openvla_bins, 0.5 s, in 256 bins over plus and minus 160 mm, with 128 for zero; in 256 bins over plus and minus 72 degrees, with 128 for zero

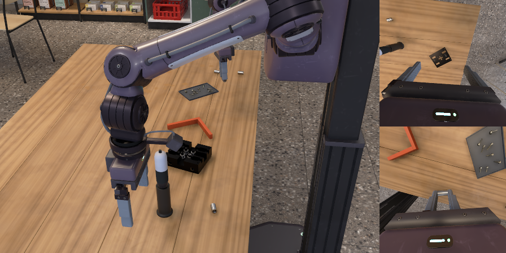R 134 -203 1730, 9 91 41, -14 -40 91, 25. L -109 148 884, 3 84 54, -17 53 -83, 110. Base. Camera 896, -3 -84 -53

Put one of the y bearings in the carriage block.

89 170 64 120 107 116 1 128 128 128 128 128 128 255 128 128 128
